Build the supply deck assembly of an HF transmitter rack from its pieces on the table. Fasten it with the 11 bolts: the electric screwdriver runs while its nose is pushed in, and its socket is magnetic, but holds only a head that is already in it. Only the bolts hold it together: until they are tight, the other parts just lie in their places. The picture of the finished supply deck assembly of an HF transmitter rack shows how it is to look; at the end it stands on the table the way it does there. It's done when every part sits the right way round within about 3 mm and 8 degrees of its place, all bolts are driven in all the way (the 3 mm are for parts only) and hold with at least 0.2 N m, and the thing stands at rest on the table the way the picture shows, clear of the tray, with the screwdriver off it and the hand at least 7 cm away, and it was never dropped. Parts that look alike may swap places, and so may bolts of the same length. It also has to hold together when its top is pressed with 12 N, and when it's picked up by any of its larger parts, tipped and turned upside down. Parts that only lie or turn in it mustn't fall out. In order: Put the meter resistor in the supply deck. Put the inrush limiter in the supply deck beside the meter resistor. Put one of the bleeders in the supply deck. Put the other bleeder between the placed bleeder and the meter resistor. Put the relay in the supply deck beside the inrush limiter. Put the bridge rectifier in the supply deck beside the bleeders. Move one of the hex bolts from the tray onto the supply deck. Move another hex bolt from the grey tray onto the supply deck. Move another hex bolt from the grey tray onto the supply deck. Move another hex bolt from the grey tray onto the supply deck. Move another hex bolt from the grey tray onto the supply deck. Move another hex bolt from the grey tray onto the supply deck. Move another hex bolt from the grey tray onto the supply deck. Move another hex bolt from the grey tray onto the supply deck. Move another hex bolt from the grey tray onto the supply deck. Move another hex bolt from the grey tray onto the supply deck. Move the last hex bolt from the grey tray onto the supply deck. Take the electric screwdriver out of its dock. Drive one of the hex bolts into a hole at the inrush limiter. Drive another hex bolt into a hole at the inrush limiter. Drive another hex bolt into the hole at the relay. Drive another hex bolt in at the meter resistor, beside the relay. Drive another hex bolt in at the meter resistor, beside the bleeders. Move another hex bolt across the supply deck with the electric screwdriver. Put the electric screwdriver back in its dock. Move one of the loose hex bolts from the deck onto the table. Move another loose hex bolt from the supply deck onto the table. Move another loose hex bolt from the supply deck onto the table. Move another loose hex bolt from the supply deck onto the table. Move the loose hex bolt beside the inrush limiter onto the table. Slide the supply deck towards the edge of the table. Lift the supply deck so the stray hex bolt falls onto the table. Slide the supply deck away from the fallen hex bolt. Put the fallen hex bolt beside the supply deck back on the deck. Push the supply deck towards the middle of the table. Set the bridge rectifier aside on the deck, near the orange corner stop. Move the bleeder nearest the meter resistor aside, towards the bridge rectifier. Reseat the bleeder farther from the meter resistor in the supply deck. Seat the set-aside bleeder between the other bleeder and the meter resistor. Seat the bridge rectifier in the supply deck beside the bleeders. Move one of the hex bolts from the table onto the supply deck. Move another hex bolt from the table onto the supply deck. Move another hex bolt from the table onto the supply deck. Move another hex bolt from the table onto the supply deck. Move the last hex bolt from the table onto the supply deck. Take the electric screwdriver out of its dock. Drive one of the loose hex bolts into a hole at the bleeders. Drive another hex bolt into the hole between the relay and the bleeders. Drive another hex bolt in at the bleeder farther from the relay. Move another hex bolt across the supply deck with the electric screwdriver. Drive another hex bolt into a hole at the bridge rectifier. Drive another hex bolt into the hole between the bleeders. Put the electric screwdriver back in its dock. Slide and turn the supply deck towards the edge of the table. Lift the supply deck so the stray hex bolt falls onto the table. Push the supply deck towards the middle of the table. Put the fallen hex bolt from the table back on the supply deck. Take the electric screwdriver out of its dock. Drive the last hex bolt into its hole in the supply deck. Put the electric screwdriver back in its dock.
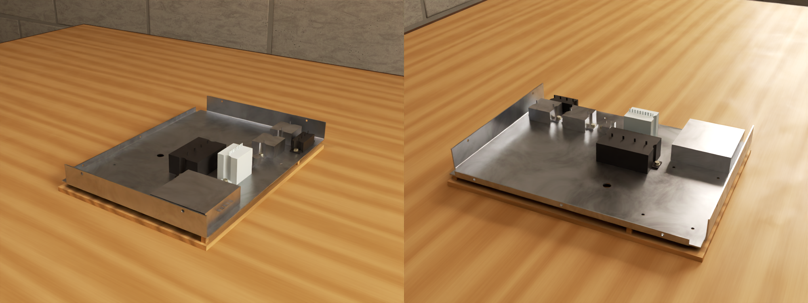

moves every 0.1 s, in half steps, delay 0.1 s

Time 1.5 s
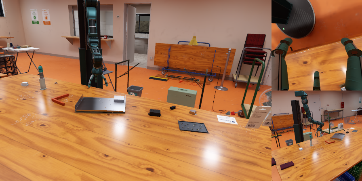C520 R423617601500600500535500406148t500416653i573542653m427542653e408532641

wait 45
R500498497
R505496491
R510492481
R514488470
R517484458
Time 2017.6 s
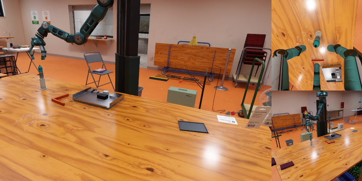C520 R316562582502599488594503535070t500457651i537522651m463522651e395523592

Rt500497501i502501501m498501501
Rt500487503i512507503m489507503
Rt500472503i524514503m477513503
Rt500470501i529517500m474515501
Rt500476498i523514497m476514498
Rt500487498i513508497
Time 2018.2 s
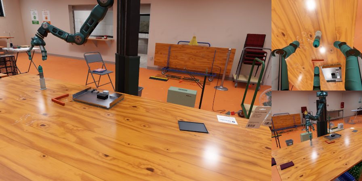C520 R316562582502599488594503535121t500430655i560535655m442534655e395523592

Rt500492499
Rt500495499i502501500
Rt500498499
Rt500501500
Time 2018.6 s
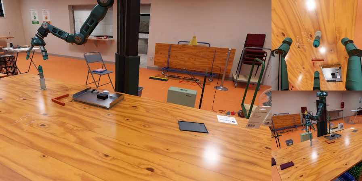C520 R316562582502599488594503535148t500415653i573542652m427542652e395523592

hold
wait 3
R502500499
R505500496502494499500
R512500493503486500500
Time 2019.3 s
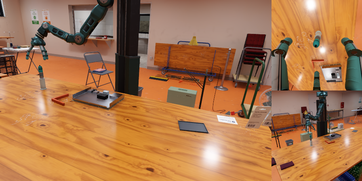C520 R316562582502599488594502535148t500416653i573542653m427542652e395523592

R518498487506474501500
R527500483508462501500
R535498476511448504500
R544496471512438505500
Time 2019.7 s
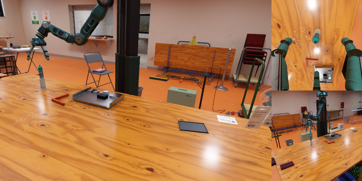C520 R320562579503600493583501555148t500416653i573542653m427542652e396524591

R547496466514434507500
R546498467513432510500
R546504467513432513500
R545506470512432514500
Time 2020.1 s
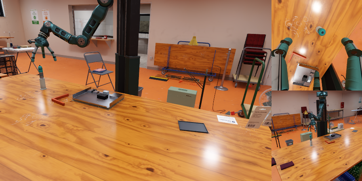C520 R330562573497600504547498588148t500416653i573542653m427542652e401527588

R547508469511434517500
R545510470511434519500
R547510469514436523500
R548510470513436525500
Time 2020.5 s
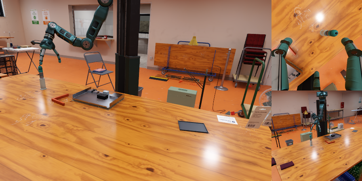C520 R339563566480598508501492600148t500416653i573542653m427542652e410532586

R549510472515436527500
R546508474516438528500
R545506476516440528500
R545506476519440529500
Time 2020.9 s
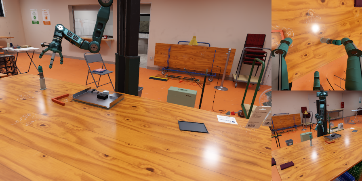C520 R349565560457590504460477589148t500416653i573542653m427542652e423537585

R542502475520440530500
R540498477521440529500
R539498478521438529500
R537498479523438528500
